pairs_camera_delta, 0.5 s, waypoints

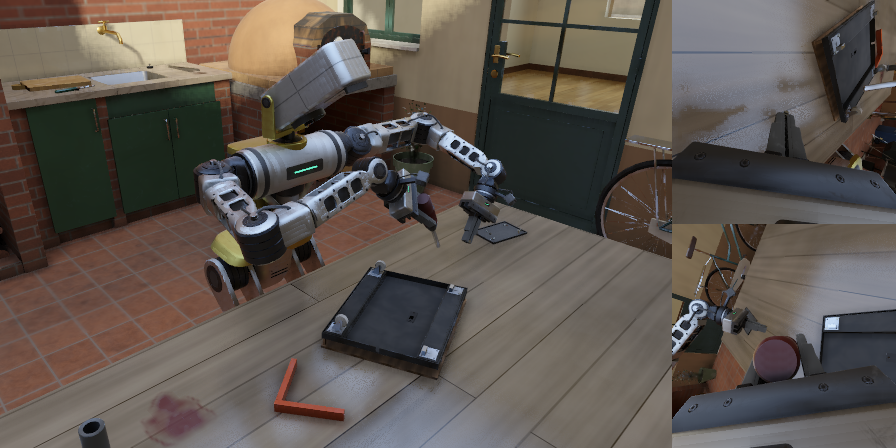R 220 -22 1258, 71 43 56, -4 81 -58, 35. L 368 40 1491, -40 90 -16, -77 -43 -47, 2. Base. Camera 748, 1 -90 -43

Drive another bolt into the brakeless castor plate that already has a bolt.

R: position x=+0 y=-1 z=+0 rotation rx=+0.0 ry=+0.0 rz=-0.1 grip=-10 | L: position x=-53 y=+13 z=-56 rotation rx=-26.8 ry=+32.5 rz=-3.7 grip=-2 | base forward=+0 left=+0 turn_left=+0.0
